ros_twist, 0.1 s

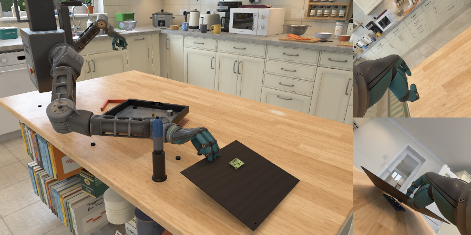R 275 -958 70, 18 -79 -58, 20 -55 81, 0, tips 17 40 124, 29 52 124, 4 53 124, -13 53 123. L 509 331 194, 0 0 -100, -99 -17 0, 16, tips 17 -25 107, 17 -68 107, 6 -43 74, -10 -41 66. Base. Camera -241 -1556 521, 50 78 -38, 84 -54 -1

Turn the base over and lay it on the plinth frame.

right_twist: {linear: {x: 0.013, y: -0.048, z: 0.056}, angular: {x: -0.22, y: -0.07, z: 0.00}}
right_gripper: {position: 0.000}
right_thumb: {thumb_x: 0.000, thumb_y: 0.000, thumb_z: 0.000}
right_index: {index_x: 0.000, index_y: 0.000, index_z: 0.000}
right_middle: {middle_x: 0.000, middle_y: 0.000, middle_z: 0.000}
right_ring: {ring_x: 0.001, ring_y: -0.014, ring_z: -0.008}
left_twist: {linear: {x: 0.000, y: 0.000, z: 0.000}, angular: {x: 0.00, y: 0.00, z: 0.00}}
left_gripper: {position: 0.016}
left_thumb: {thumb_x: 0.000, thumb_y: 0.000, thumb_z: 0.000}
left_index: {index_x: 0.000, index_y: 0.000, index_z: 0.000}
left_middle: {middle_x: 0.000, middle_y: 0.000, middle_z: 0.000}
left_ring: {ring_x: 0.000, ring_y: 0.000, ring_z: 0.000}
cmd_vel: {linear: {x: 0.000, y: 0.000}, angular: {z: 0.00}}
